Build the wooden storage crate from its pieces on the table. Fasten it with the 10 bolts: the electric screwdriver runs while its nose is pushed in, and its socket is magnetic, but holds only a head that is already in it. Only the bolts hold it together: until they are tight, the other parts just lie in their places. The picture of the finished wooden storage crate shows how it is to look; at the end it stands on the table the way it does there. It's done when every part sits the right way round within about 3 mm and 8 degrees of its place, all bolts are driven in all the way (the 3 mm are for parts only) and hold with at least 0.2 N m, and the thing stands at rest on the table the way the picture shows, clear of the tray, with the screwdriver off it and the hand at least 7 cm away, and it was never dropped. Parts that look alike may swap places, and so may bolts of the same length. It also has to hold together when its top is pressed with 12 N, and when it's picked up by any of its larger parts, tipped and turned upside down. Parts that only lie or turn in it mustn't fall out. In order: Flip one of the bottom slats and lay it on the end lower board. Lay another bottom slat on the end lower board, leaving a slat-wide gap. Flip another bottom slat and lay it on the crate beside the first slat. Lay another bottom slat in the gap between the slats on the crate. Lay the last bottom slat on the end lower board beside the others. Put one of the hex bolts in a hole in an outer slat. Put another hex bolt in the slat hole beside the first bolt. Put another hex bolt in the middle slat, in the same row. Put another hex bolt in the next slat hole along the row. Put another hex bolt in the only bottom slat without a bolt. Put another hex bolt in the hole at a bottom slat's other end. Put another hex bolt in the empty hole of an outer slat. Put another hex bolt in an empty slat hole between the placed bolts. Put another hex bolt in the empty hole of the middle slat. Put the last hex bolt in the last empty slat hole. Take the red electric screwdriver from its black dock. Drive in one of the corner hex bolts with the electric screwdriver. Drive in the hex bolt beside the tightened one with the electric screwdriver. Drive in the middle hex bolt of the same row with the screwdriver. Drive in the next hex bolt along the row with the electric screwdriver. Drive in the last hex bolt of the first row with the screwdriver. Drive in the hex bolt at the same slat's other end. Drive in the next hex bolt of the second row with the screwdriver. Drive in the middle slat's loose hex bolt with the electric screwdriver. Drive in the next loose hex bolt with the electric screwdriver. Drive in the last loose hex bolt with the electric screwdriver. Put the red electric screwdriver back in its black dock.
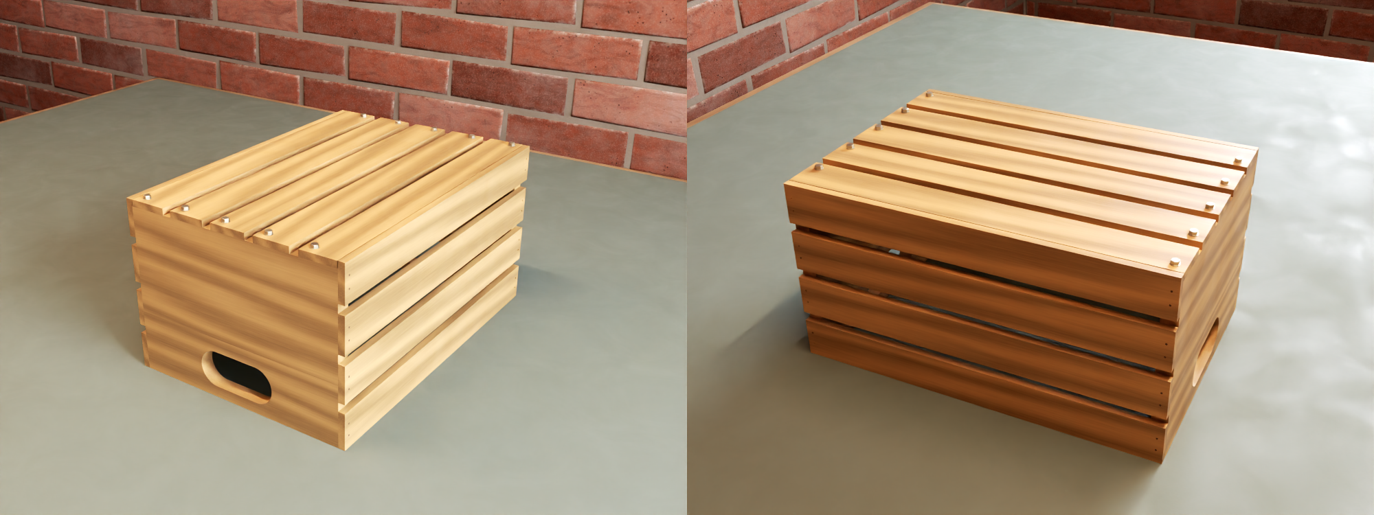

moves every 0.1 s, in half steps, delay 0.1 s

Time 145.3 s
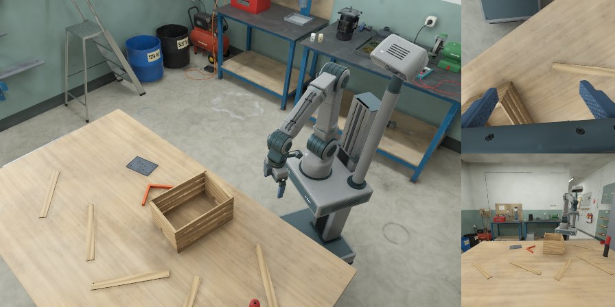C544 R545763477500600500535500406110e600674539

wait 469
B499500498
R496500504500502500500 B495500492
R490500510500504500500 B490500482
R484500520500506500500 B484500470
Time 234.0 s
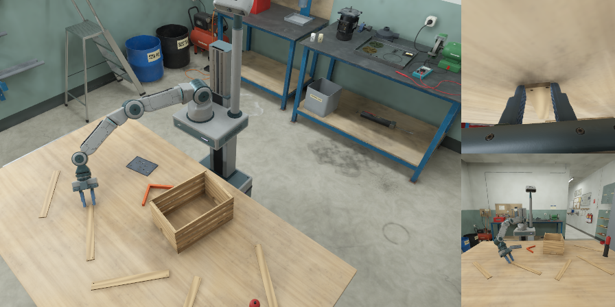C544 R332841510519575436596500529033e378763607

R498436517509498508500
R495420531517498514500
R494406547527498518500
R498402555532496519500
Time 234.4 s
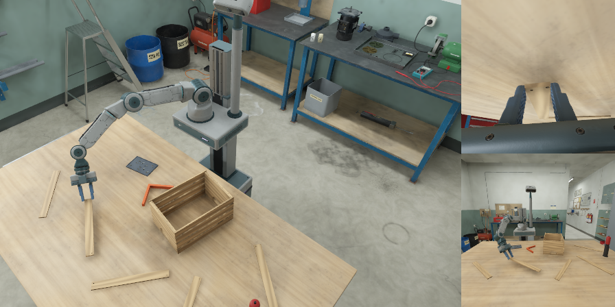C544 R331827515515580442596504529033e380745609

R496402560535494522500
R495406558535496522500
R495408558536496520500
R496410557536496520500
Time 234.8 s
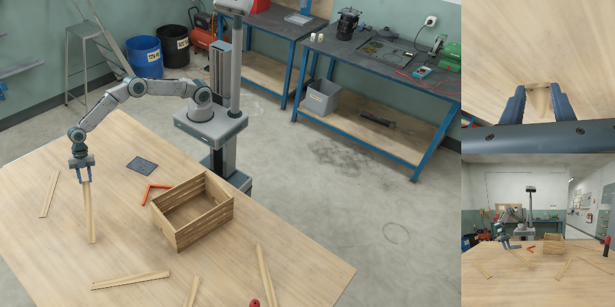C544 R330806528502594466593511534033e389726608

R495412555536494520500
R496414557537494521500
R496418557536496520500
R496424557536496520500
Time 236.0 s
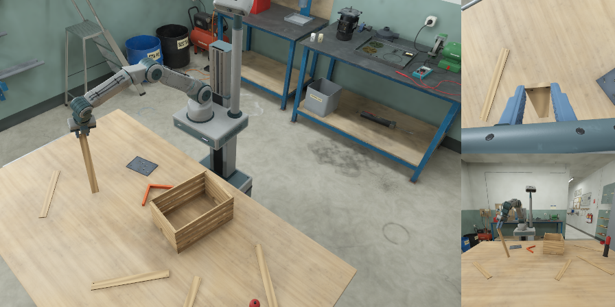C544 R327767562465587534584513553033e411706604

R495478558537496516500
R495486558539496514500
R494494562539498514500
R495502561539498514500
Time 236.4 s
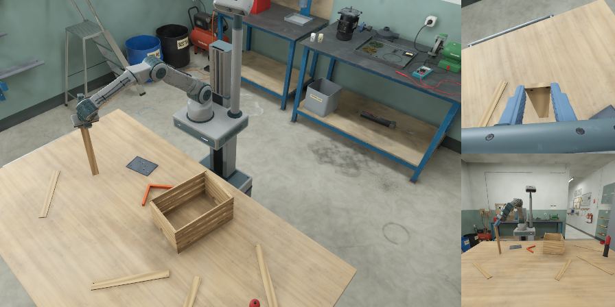C544 R326763574455572553581507558033e415704602

R506514547537498516500
R519524521534498513500
R542532476
R557536436506500500500
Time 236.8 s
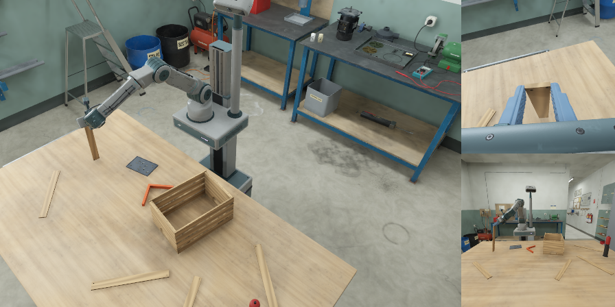C544 R329767581448551568580501560033e419706597

R568538413493500493500
R568544407485500489500
R565556407477500484500
R561564409472500480500
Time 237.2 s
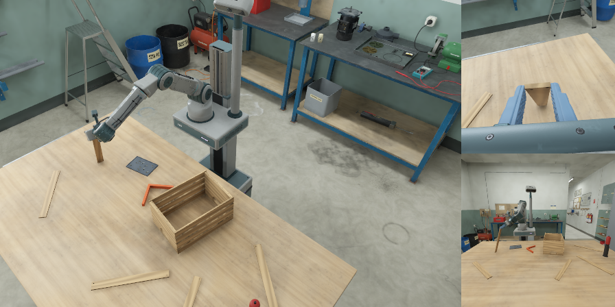C544 R341773565450557565580500560033e422711590

R557574413470500477500
R554582419467500474500
R551590425464500474500
R547596432464500474500
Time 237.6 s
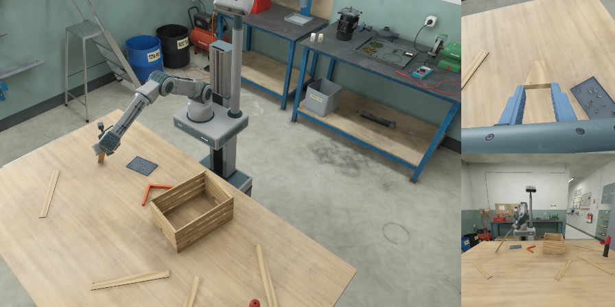C544 R354787547461576552580500560033e421716587

R546598436464500474500
R545602441464500474500
R536606446464500474500
R532606454465500476500
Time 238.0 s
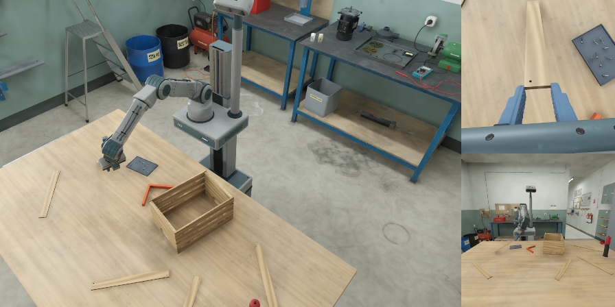C544 R364810534477592531580500560033e417720586

R524596465471500478500
R519582477474500481500
R511572485477500484500
R507566490480500487500
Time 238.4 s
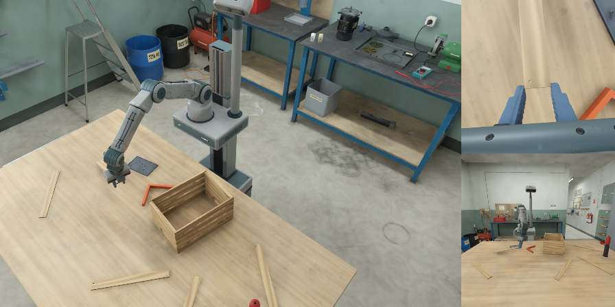C544 R368825529488598516580500560033e410725587

R505566494481500488500
R505562494481500488500
R506552497484500488500
R504538496487500491500
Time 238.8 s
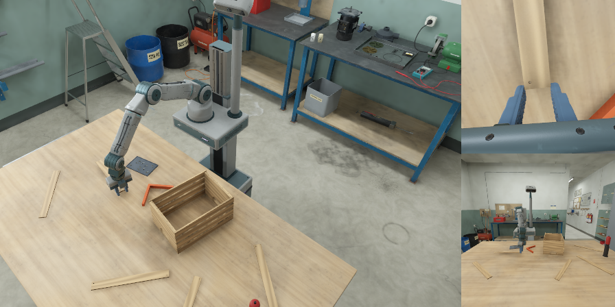C544 R369840527498600502580500560033e404730589

R501520499
R501508499
hold
hold
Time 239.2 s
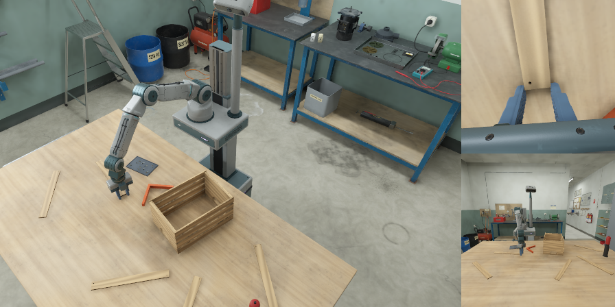C544 R369842527500600499580501560033e402731590

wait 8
R500500500500500500514
R500500500500500500513
hold
hold
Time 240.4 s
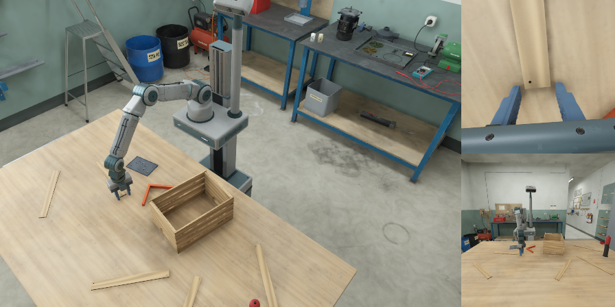C544 R369842527500600499580501560046e402731590

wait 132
R499496501
R496482507
R488472516
R467476541
R446490567
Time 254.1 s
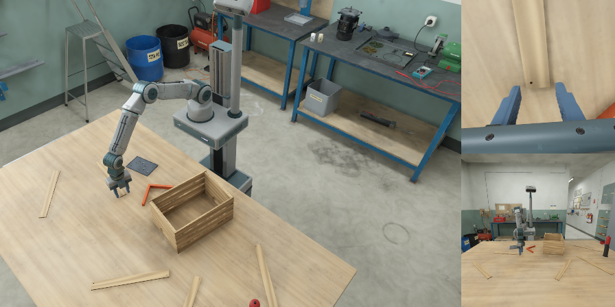C544 R367838531500600499580501560046e401727593

R431500583500498500500
R428502589
R428502591
R434502588500498500500
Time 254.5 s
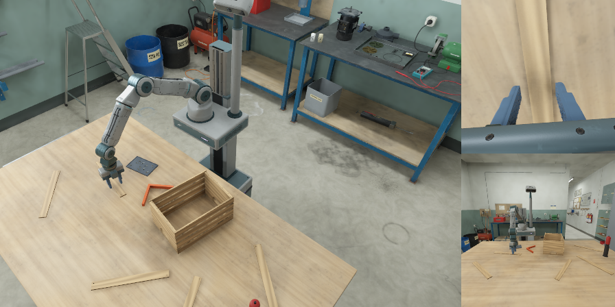C544 R352838548500600499579501561046e393724603

R449508572
R465514549
R482518525
R495516509
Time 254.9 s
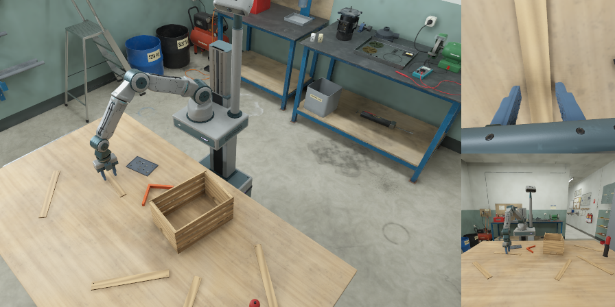C544 R344841559500600499579501561046e388725610

R501512501
hold
R500502500
hold
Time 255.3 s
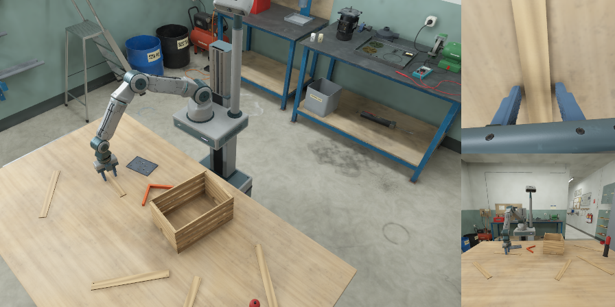C544 R344842559500600499579501561046e388726609

hold
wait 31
R500500500500500500460
R500500500500500500460
R500500500500500500490
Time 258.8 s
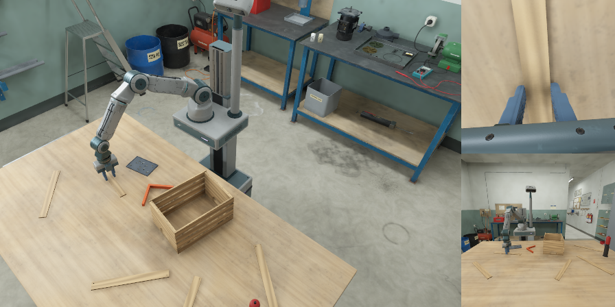C544 R344842559500600499579501561032e388726609

R500500500500500500490
R500500500500500500490
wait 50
R500494500
R503478500
R506458497
R517444491500504500500
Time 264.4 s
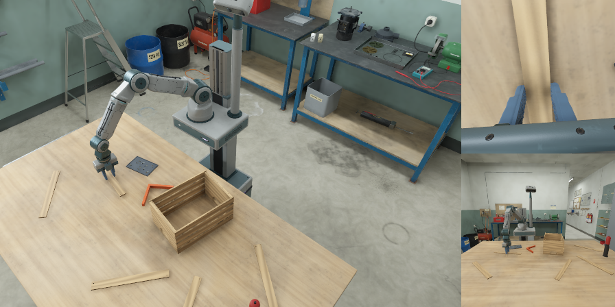C544 R345837559500600499579501561032e389723610

R528436482501510499500
R549428472501518499500
R564420461500522500500
R572418455500526500500
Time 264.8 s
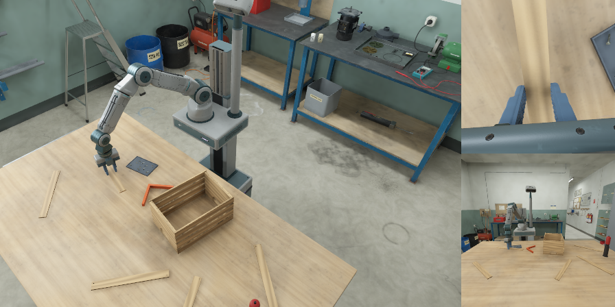C544 R353824554500600499585500553032e397713609

R572420452500526500500
R573424451501528499500
R578426452500528500500
R582430451500528500500
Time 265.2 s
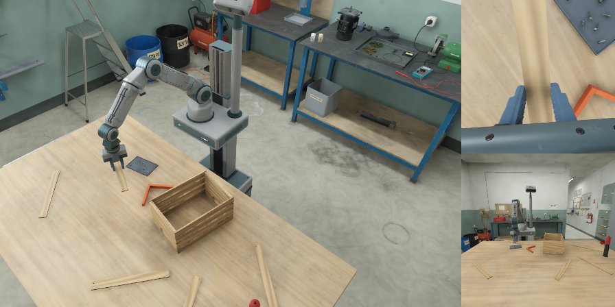C544 R368809544500600499594501535032e410704607

R585438451500530500500
R585446448501532499500
R585454445500534500500
R589464441500534500500
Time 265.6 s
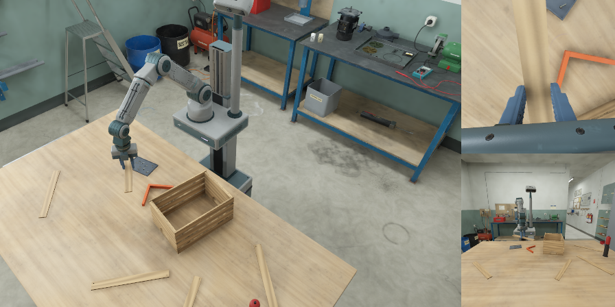C544 R386797534499600500599501514032e421699604

R593474439500534500500
R596486439500536500500
R599494442499536499500
R600498443499536499500
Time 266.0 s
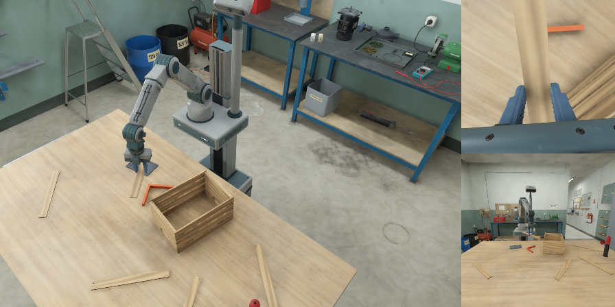C544 R405794522499600500599501489032e431699598

R601502442499536499500
R600500440500536500500
R598500439500536500500
R598498439500536500500
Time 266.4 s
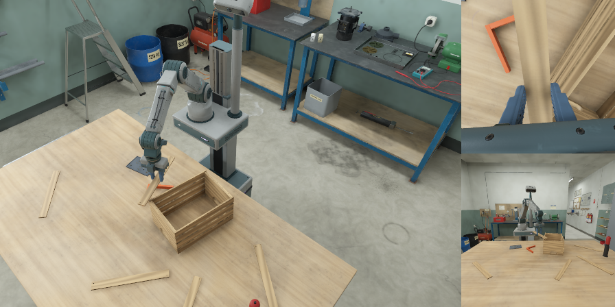C544 R428794508499600500592501461032e441703590

R597500440500536500500
R597500440500536500500
R597502440499536499500
R598502439497536500500
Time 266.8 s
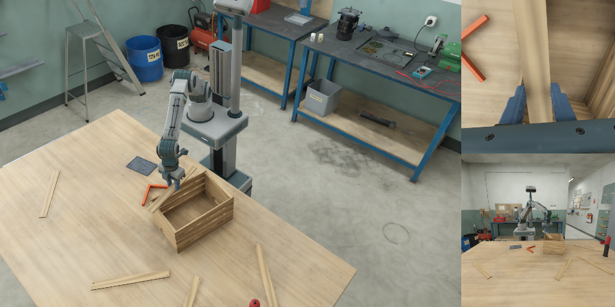C544 R445794498499600500581501442032e452710582

R594502440499536501500
R590500445500534500500
R575506452500528500500
R550520467499518499500
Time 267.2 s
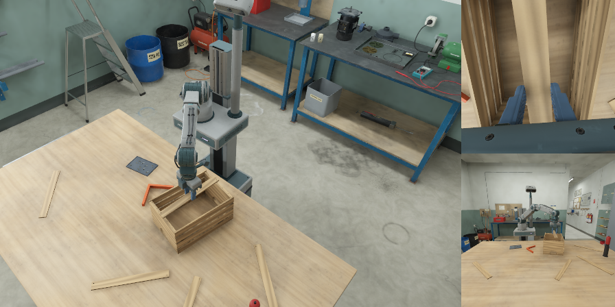C544 R464795486499600500564501423032e462722573

R526534481499510499500
R508538491
R501530499
R499516501
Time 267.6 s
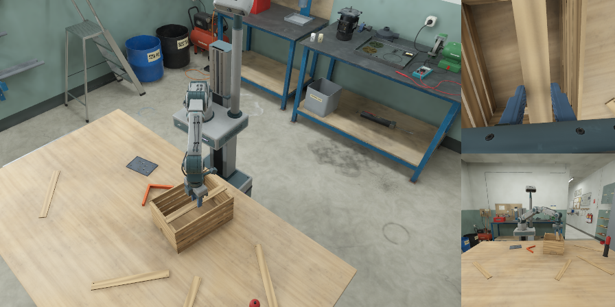C544 R466801484499600500562500422032e463728571

hold
hold
R500500500
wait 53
R501500501501500501500
R500504503
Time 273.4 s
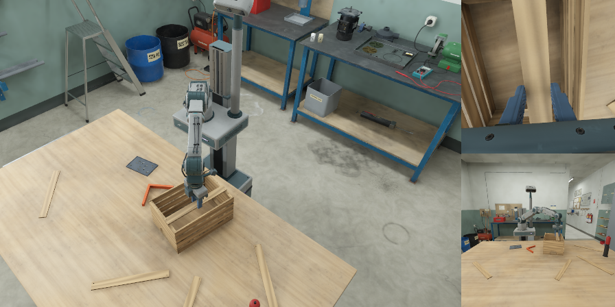C544 R466802484499600500562500422032e464728571

R501508501
R501508501
R501506501
R500506500
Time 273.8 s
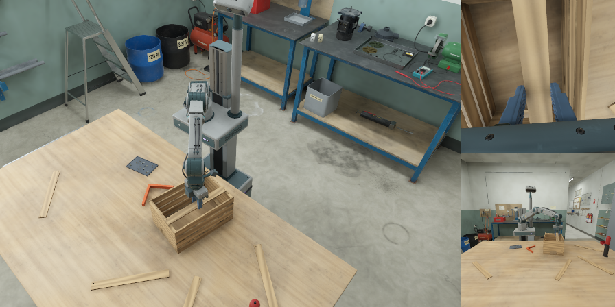C544 R467803484499600501562501422032e464728571

hold
R500502500
hold
hold
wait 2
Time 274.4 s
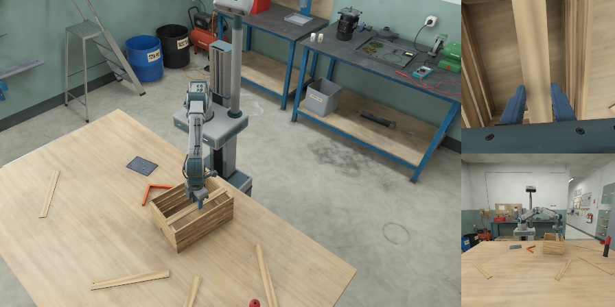C544 R467804484499600500562501422032e464728571

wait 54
R500500500500500500515
R500500500500500500510
hold
hold
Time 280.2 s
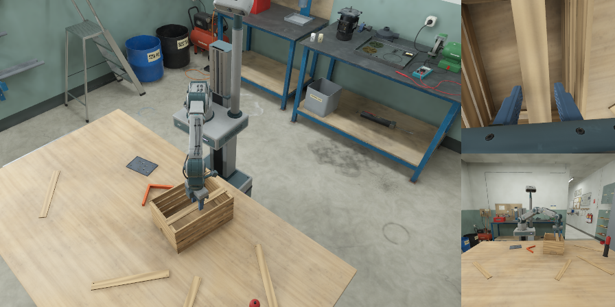C544 R467804484499600500562501422042e464729570

hold
hold
hold
R500500500
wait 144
R499488501
R499470501
R483458506499502501500
